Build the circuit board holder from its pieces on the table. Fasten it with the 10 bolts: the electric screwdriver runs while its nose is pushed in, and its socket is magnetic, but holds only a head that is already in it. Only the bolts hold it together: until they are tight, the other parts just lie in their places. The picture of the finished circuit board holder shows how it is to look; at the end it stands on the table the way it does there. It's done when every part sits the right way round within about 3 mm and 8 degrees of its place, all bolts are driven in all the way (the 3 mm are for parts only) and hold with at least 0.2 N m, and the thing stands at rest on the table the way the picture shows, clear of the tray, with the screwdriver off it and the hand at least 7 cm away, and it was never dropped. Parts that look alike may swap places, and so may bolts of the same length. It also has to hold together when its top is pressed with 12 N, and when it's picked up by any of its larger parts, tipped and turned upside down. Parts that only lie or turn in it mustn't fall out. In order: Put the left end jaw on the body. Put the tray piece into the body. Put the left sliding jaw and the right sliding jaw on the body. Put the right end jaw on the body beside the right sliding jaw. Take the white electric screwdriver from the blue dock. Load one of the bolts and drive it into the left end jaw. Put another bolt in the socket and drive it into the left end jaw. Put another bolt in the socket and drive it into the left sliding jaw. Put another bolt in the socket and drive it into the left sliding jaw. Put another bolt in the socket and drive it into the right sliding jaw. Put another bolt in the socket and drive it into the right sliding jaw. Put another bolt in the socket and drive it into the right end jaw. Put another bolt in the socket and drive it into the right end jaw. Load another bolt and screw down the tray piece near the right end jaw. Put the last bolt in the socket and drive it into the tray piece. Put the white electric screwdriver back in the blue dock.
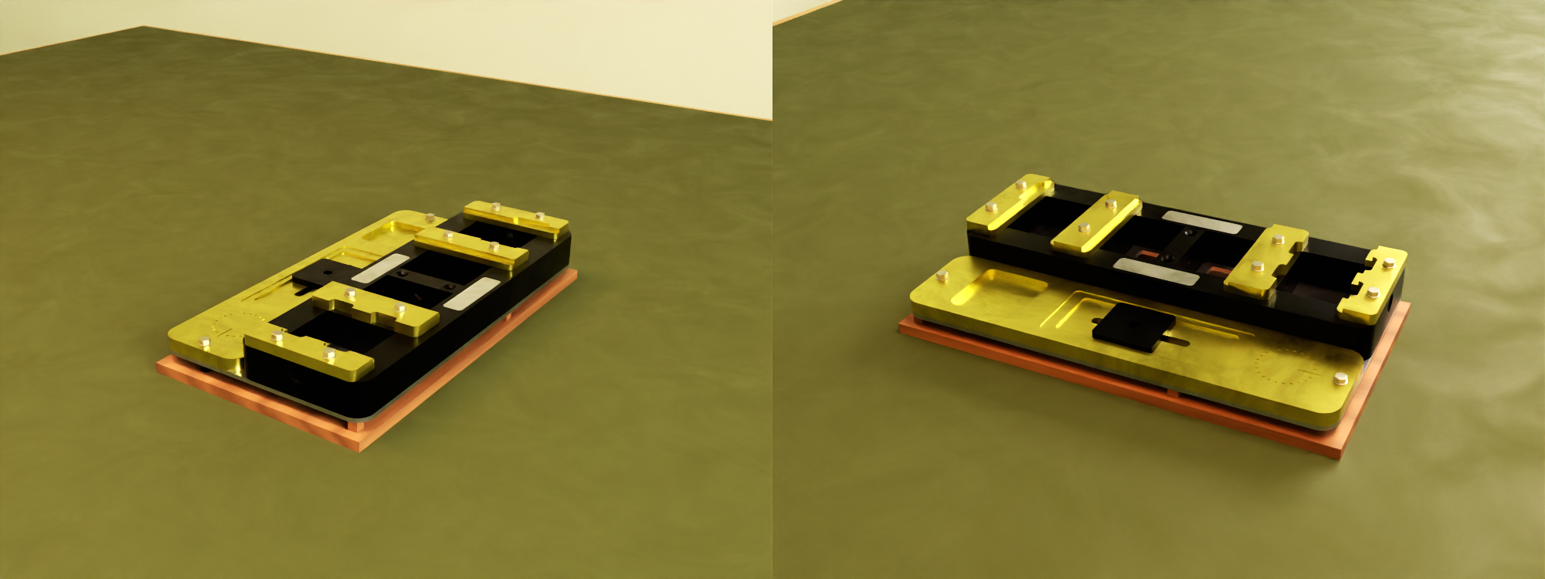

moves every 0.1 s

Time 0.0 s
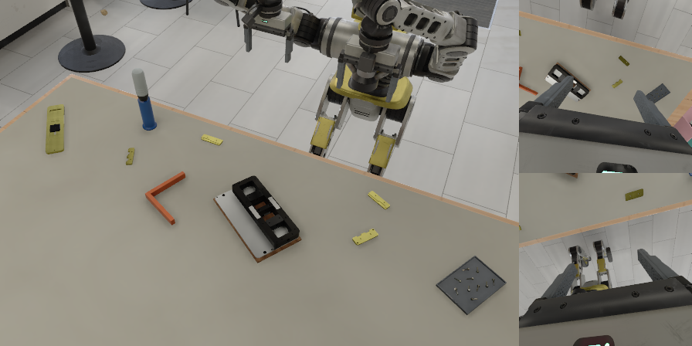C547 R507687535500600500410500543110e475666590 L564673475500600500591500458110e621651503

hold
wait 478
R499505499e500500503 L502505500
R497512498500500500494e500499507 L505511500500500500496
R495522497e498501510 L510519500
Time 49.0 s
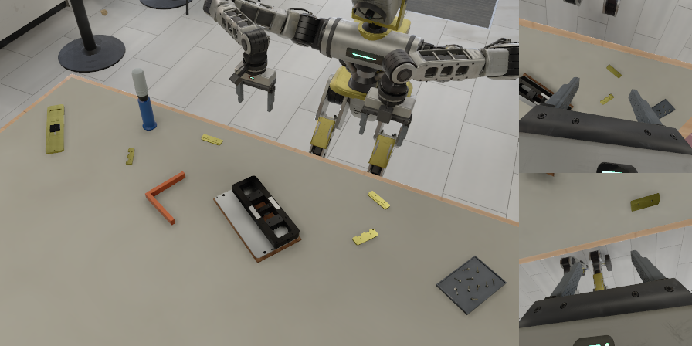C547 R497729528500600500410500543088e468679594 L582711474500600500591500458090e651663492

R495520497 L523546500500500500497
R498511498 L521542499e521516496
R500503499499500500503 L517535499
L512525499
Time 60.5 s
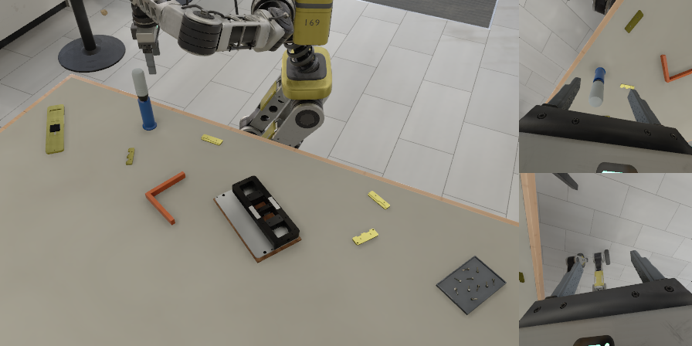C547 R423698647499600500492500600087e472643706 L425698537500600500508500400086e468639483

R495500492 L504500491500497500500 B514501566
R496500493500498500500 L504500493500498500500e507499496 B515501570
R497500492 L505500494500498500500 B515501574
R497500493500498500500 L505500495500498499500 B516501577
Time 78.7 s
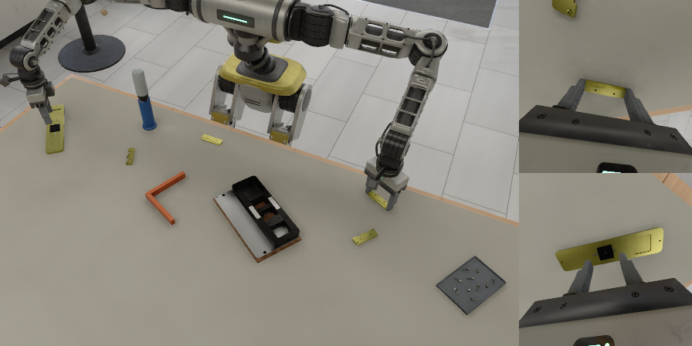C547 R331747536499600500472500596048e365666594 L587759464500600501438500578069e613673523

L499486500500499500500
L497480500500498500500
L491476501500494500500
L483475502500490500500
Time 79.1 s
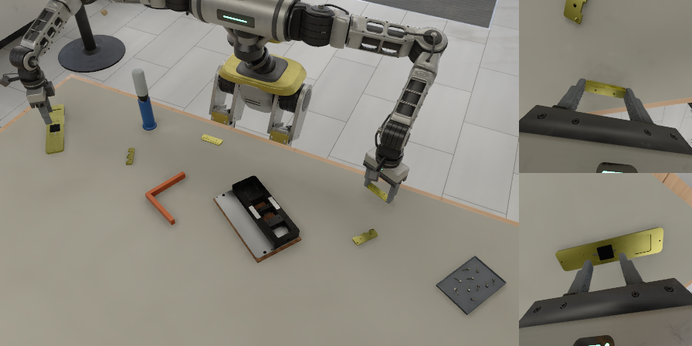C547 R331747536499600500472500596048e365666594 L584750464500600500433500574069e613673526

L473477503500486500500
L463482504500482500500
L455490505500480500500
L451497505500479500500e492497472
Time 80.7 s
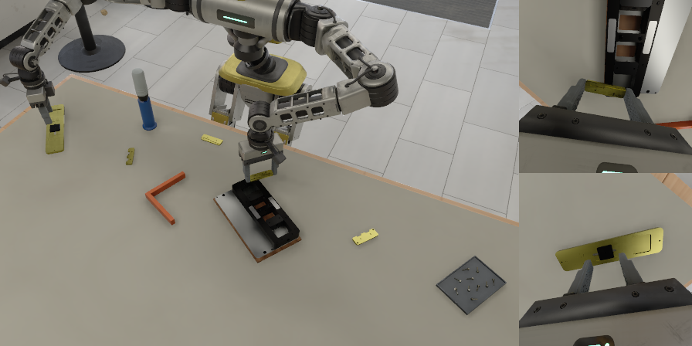C547 R331747536499600500472500596048e365666594 L500744472501600500408501460069e570665472

L465505503500484500500
R500500500 L475507502500489501500
L486507501500494501500
L494506500500497500500
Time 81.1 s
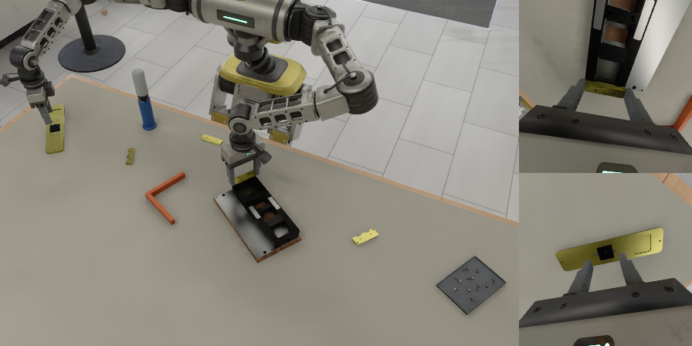C547 R331747536499600500472500596048e365666594 L491747472500600500415501447069e558667468

hold
hold
hold
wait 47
L500501500
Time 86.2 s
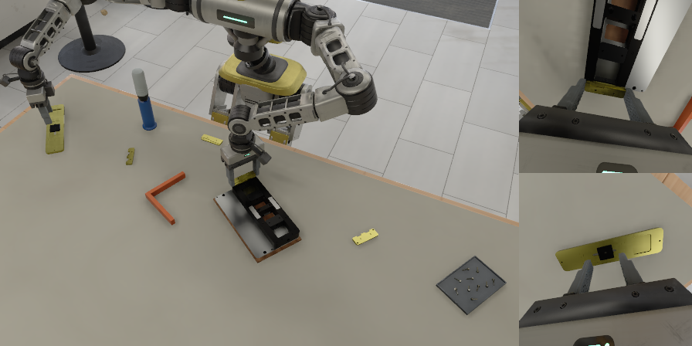C547 R331747536499600500472500596048e365666594 L491748472501600500415501447069e558667468

L500503500
L500504500
L501505500
L501505500
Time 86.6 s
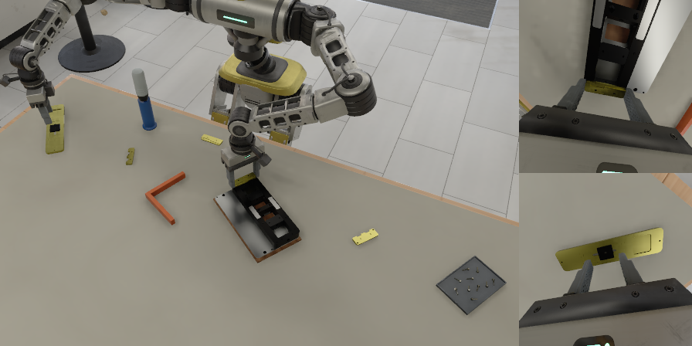C547 R331747536499600500472500596048e365666594 L491750472501600501415501447069e557668468

L500504500
L500503500
L500503500
L500503500
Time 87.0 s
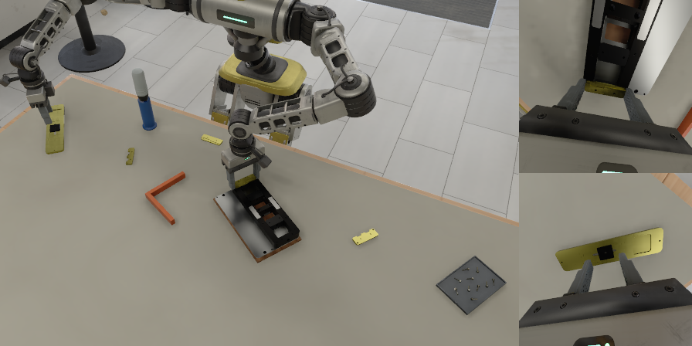C547 R331747536499600500472500596048e365666594 L491751472501600500415501447069e557669468

L500503500
L501504500500500500500
L501505500
L501505501
hold
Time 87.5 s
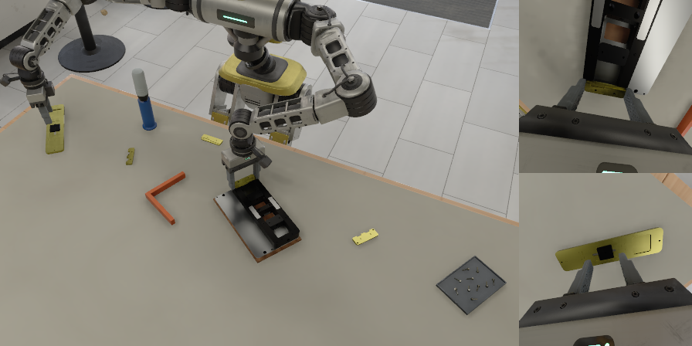C547 R331747536499600500472500596048e365666594 L491751472500600500415500447069e558669468

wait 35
L502504502
hold
hold
hold
L501504501
hold
L501505500
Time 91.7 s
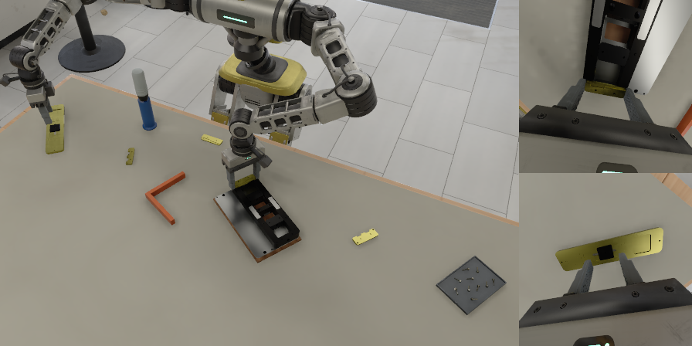C547 R331747536499600500472500596048e365666594 L491751472499600500415499447069e558669468

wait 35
L501505501
L501504501
L502503502
hold
L501504501
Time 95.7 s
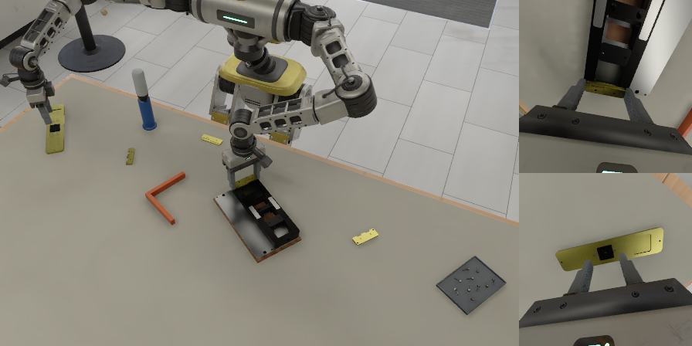C547 R331747536499600500472500596048e365666594 L491752473500600500415500447069e558670468

L500502499
hold
L500503499
hold
L500503500
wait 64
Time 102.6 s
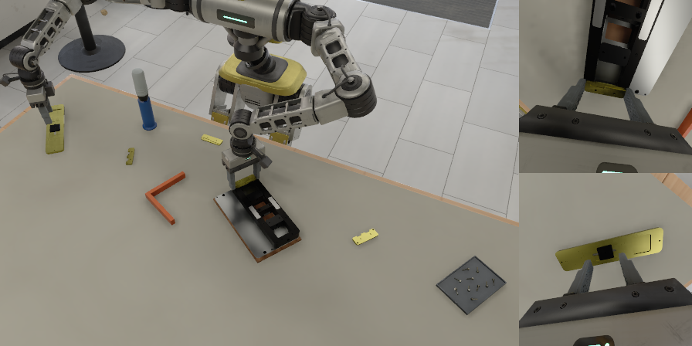C547 R331747536499600500472500596048e365666594 L491752473500600500415500447069e558670468

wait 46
L500503500500500500514
L500503500500500500511
hold
hold
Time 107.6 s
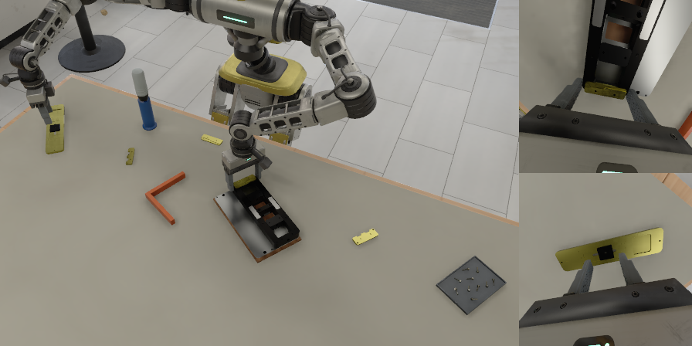C547 R331747535499600500472500596048e365666594 L491752473500600500415500447080e557670468

R500501500 L500499500
R500504500 L500496499
R501509500500500500497 L500491499
R502514501 L500486500
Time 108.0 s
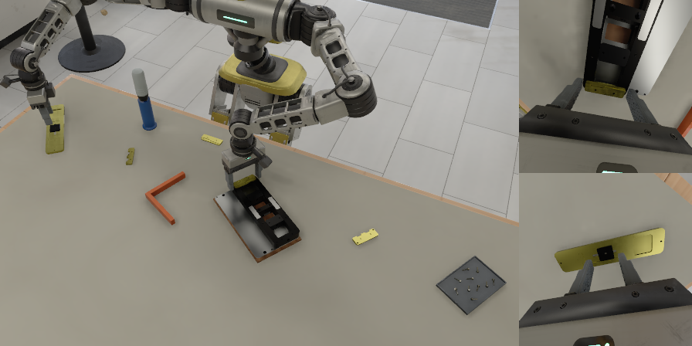C547 R332749535500600500472500596045e365666593 L491750472500600500415500447080e558669468

R502517501 L500484501
R501518500 L500483500
R501516499 L500485500e501489500
R501512500e500507497 L500490500
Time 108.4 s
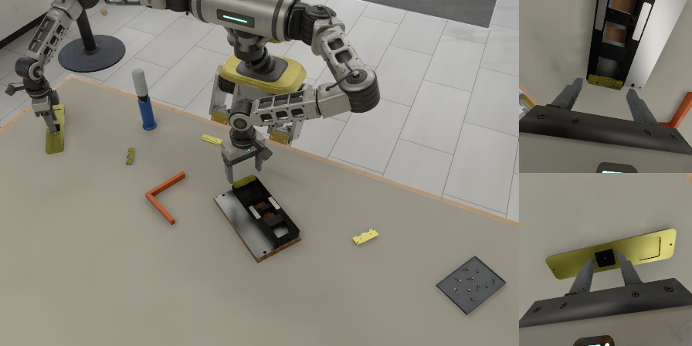C547 R332756536500600500472500596045e365667590 L491743473500600500415500447080e559665469

R500509500 L500495500e500496500
R500506501e500507501 L500498500
R500502499
hold
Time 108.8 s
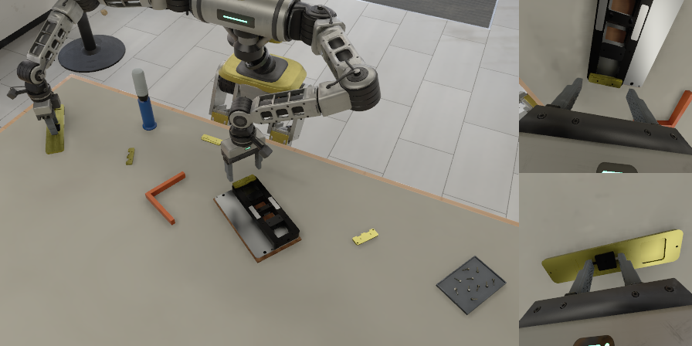C547 R332759535499600500472500596045e365670590 L491742473500600500415500447080e559665469

hold
R500502501500499500460
R500502501500499500460
R500502501500500500460 L500500500
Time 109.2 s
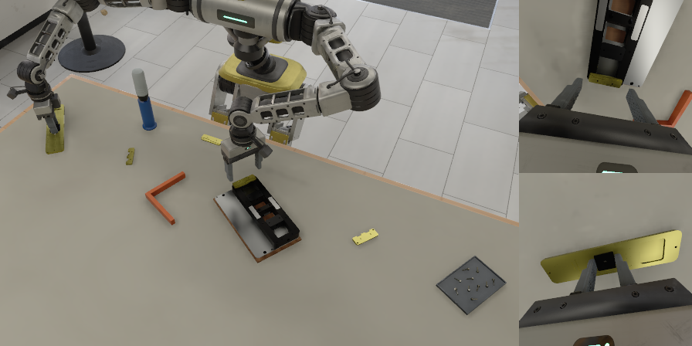C547 R332759536499600500471500596033e365670591 L491742472500600500415500447080e559665469

R500502500500500500490
R500502500500500500490
R500502500500500500490
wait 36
R500500500
R500497500
R500490500
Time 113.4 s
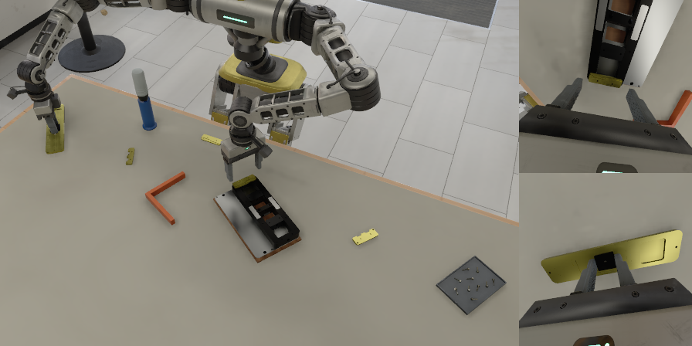C547 R332759536499600500471500596033e365670591 L491742472500600500415500447080e560665469

R500481499
R500473499
R500467500
R500463500
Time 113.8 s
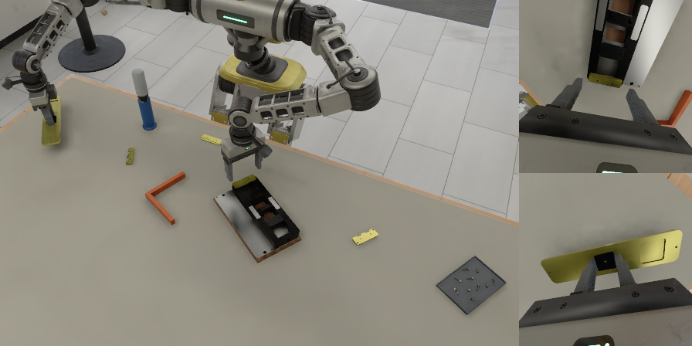C547 R332748536499600500472500596033e365667595 L491742472500600500415500447080e560665469

R500461500
R500458500
R500457500
R500457500
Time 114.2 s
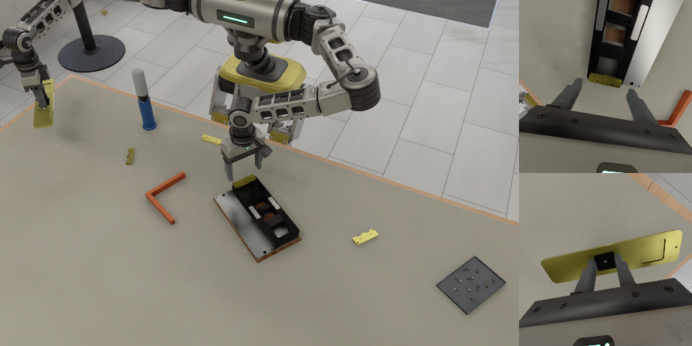C547 R332730536499600500472500596033e366665599 L491742472500600500415500447080e560665469

R500458499
R500457499
R500457500
R501460500
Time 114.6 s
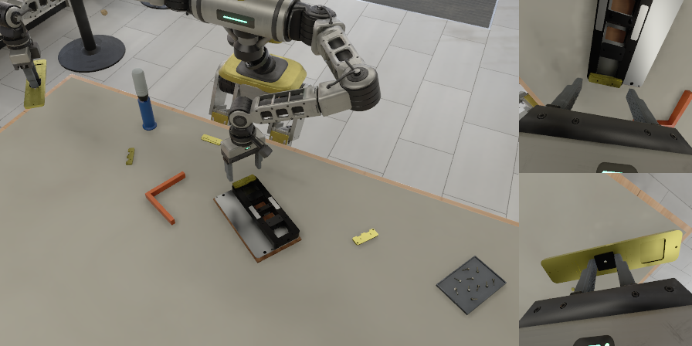C547 R332711536499600500472500596033e366662599 L491742472500600500415500447080e560665469

R500465499e501489495
R500473499 Le498497500
R500481500
R500490500
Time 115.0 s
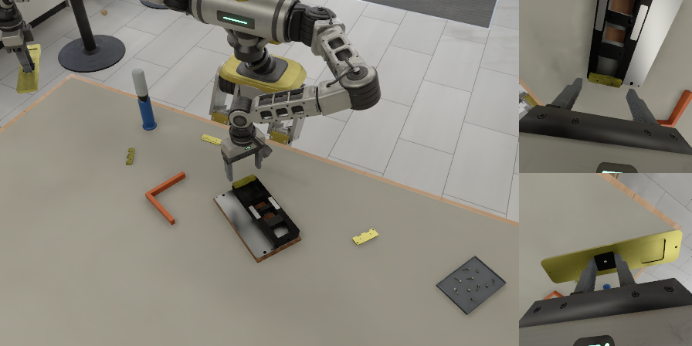C547 R332698536499600500472500596033e367658598 L491742472500600500415500447080e559664469

hold
hold
hold
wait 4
R500499498 L501500500 B496500505
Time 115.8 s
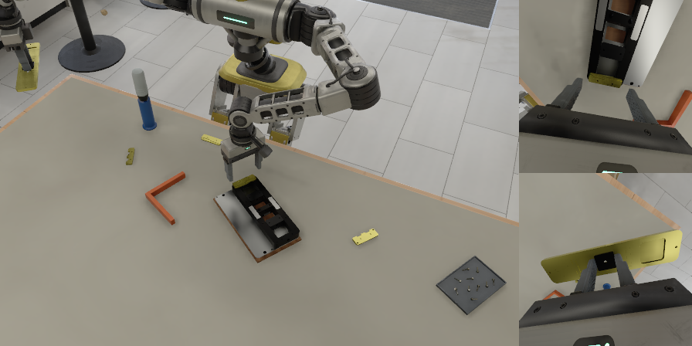C547 R332698536499600500472500596033e367657598 L491742472500600500415500447080e559664469

R502499492500499500500 L505500500500499500500 B489500515
R505498484500497500500 L512500500500497500500 B481500526
R508498478500496501500 L516500500500496500500 B474499537
R510499475500495501500 L517500500500495500500 B467498547
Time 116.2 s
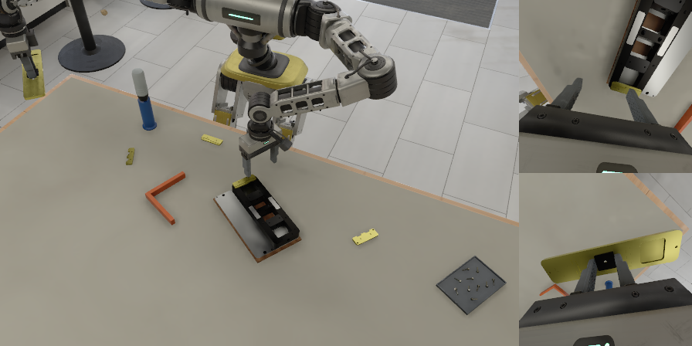C547 R341698524499600500461499592033e368656590 L506742479500600500422500438080e574664482

R511499476500495500500 L517499501500495500500 B460498556
R511498478500496500500 L516499503500496500500 B455498563
R512498481500497500500 L515500503500497500500 B451497569
R510499485499497500500 L512500503500497500500 B448496573
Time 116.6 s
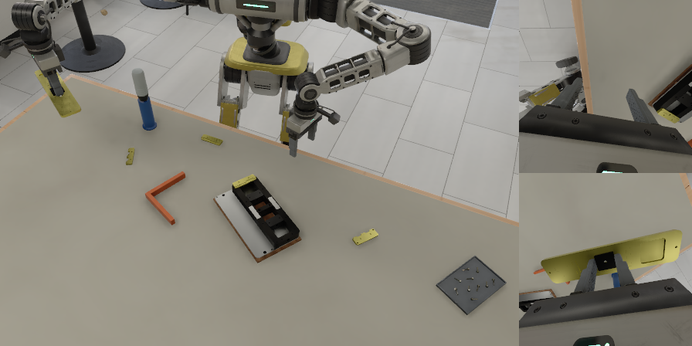C547 R366698505499600501439499580033e377654575 L537742503500600501440500420080e603665521

R508500489499497500500 L509500503499497500500 B446496576
R507499493 L506499503 B445496577
R505499496 L504500502 B446496576
R501499499500500500500 L501500501 B448496574
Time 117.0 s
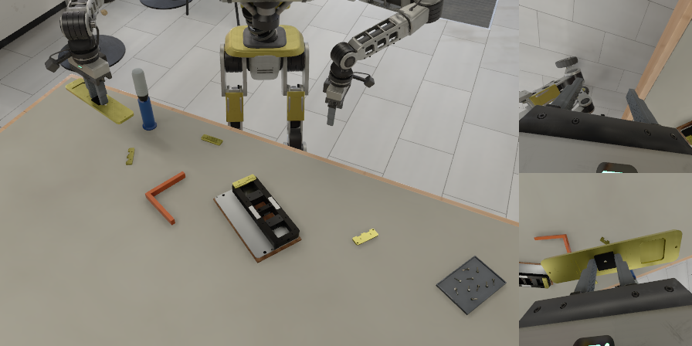C547 R398698497499600500421499561033e389653568 L563742540500600500463500407080e622665574

R497499502 L498500499 B451497570
R494499504500501500500 L496500497501501500500 B454497565
R490499506500502500500 L493500495501502500500 B459498557
R485500508500503500500 L491500493500503499500 B465498549
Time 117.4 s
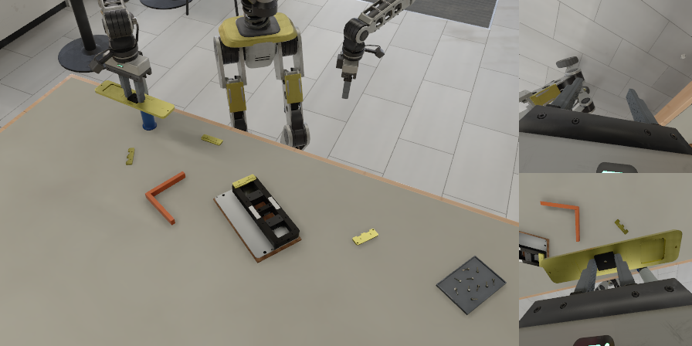C547 R419698500499600500411499545033e398653568 L574742572500600500481500402080e625665617

R481501509500503500500 L490500491500503499500 B472499540
R479500510500504500500 L489500490500504500500 B480500529
R477500511500505500500 L488500488500504500500 B488500518
R476500512500505500500 L487500487500504500500 B496500508
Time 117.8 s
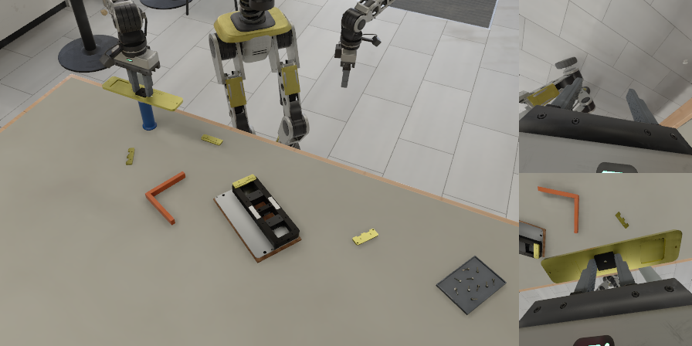C547 R421698506499600499409499542033e397656572 L573742584500600500484500401080e622665631

R478500511500504500500 L488500488500504500500 B504500506
R488499507 L494501493 B514500512
R502499499501499500500 L501501500e500497500 B524500521
R513500492501498500500 L507501505500498501500 B533501530
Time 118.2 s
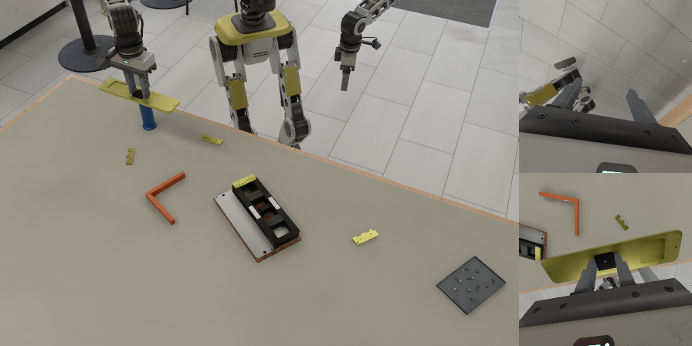C547 R423698500500600499409500542033e399657567 L575742579501600500485500401080e623665627

R518500489500497500500 L509501508500497501500 B541502539
R520499490500496500500 L509501510501496500500 B548502546
R519499492500496501500 L507500509501496500500 B554503551
R515500493500497501500 L505500507500497500500 B560503556
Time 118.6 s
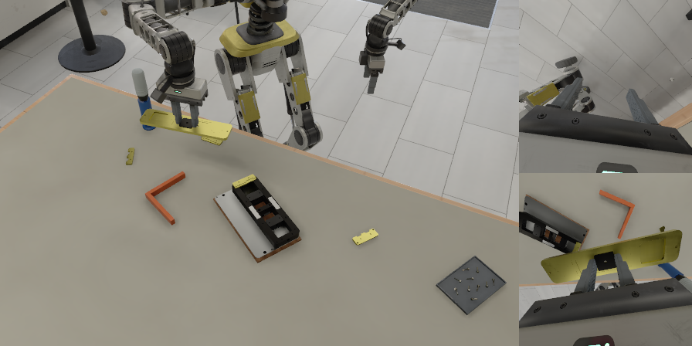C547 R462698470499600500403499524033e426655531 L596742575500600501504501400080e636664631

R513499495500498500500 L505500507500498500500 B564503560
R512499497500498500500 L504500506500498500500 B566504562
R509499499 L502500504 B567504563
R505498500499499500500 L501501503 B567504563
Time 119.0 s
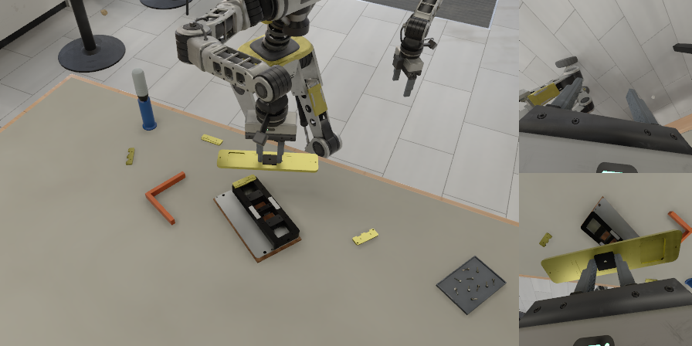C547 R515698440499600500400499502033e468654492 L623742572500600500525500403080e651665634

B566504561
R498499500 L499500500 B562504558
R495499501500501500500 L499500498 B557503554
R491499501500502500500 L499499496500501500500 B552502549
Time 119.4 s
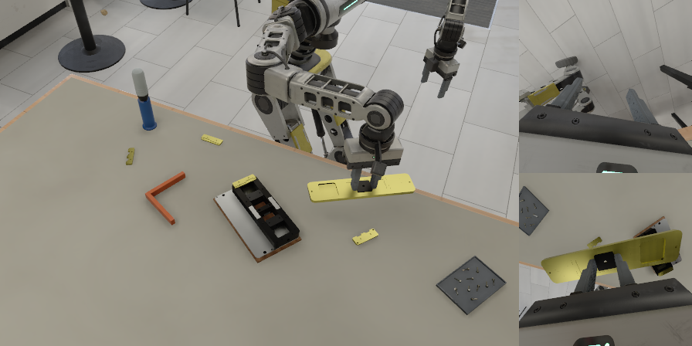C547 R566698421499600499401499484033e509654465 L648742571500600500542500409080e664665637

R488499500500502499500 L499499494500502500500 B545502542
R486499500500502499500 L499500492500503500500 B537501535
R482498500500503500500 L498500491500503500500 B528501527
R480498498500504500500 L498499489500503500500 B519500518
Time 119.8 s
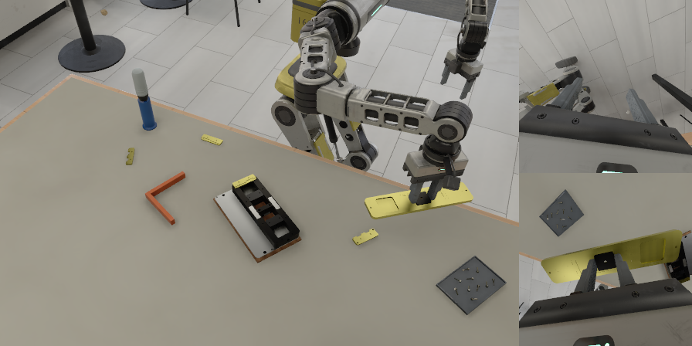C547 R592698414499600499403499477033e532655452 L664742569500600501549501413080e673665637

R478499497500504500500 L498499488500504500500 B510500509
R476499497500504500500 L497499487500504499500 B503500500
R476498498500504500500 L497499487500504499500 B501500493
R479498498500503500500 L498500487499504500500 B502500486
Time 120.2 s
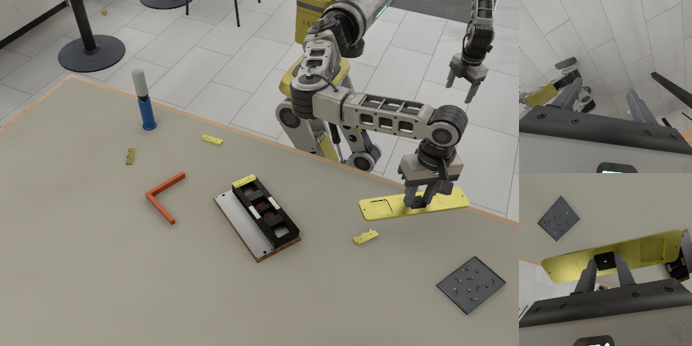C547 R586698411499600499402499482033e528658452 L665742563500600501544501410080e676665630

R481500498500503500500 L498500488499503500500 B505500479
R481500499500503500500 L498500489500503500500 B506500471
R481499499500504500500 L498500489500503500500e500497486 B508499465
R482499499500503500500e488504505 L497500489500503500500 B509499459
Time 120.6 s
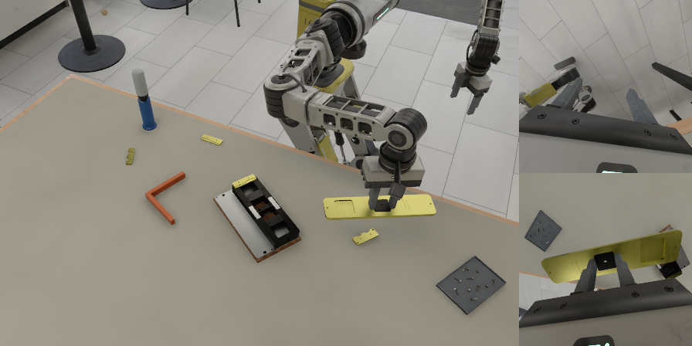C547 R565698408500600499400500496033e514661456 L664742548500600500532500405080e682665614

R484500500500503500500 L497500490500503500500 B510500453
R485499502500503500500 L497500491500503500500 B511500447
R484500503500503500500 L496500492500503500500 B512499442
R486499502500502500500 L496500492500503500500 B513499437
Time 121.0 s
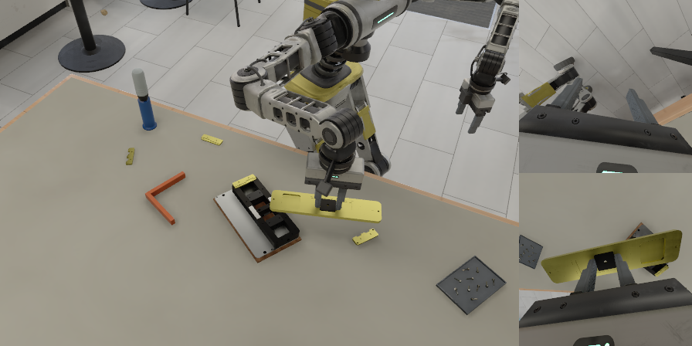C547 R535698409499600499401500516033e494663465 L660742525500600500511500401080e690664586

R486499503501502500500 L496500493500502500500 B514499432
R488499505500502500500 L496500494500502500500 B515499428
R490500504500502500500 L496500494 B516499425
R492499504500502500500 L496499496500501500500 B516499423
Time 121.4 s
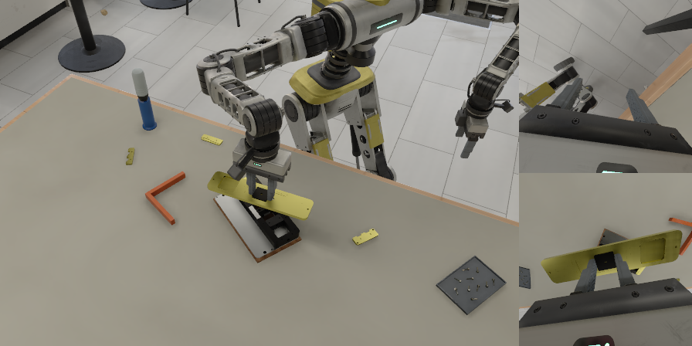C547 R499698417500600500408500540033e474665482 L649742499500600501487501401080e692664552

R493499504 L497500497499502500500 B516499420
R494499504500501500500 L497500498 B517499418
R496499503 L497500498500501500500 B517499418
R498499502 B517499418
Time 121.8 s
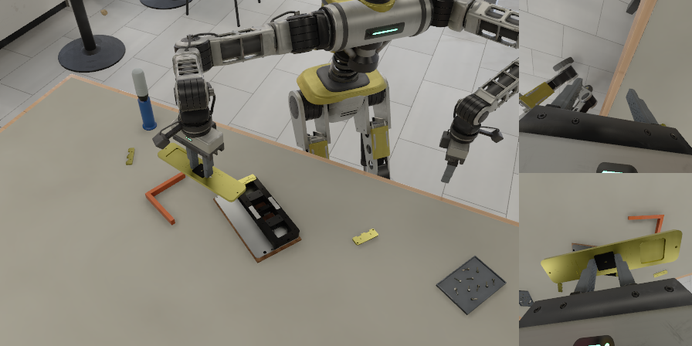C547 R465698436500600500422500563033e458666504 L631742474500600500460500408080e687664515

R498499502 B517499417
L500500500 B517498418
R500500499 B517498420
R502500497 L501500501 B516499422
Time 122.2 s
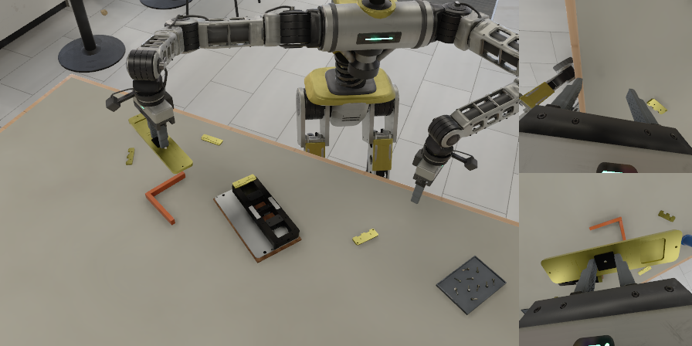C547 R438698461500600500440500580033e449666528 L609742456500600500439500421080e672664481

R503499496 L503500501500499500500 B516499424
R504498496 L504500501 B515499427
R503499494500499500500 L504500501500499500500 B514499431
R504499492500498500500 L506499501500498500500 B513499436
